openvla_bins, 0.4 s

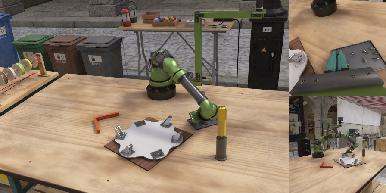R 238 105 1412, -14 22 97, 96 -20 18, 8. Camera 783, -10 -89 -45

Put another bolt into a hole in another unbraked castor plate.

117 117 108 92 173 145 16
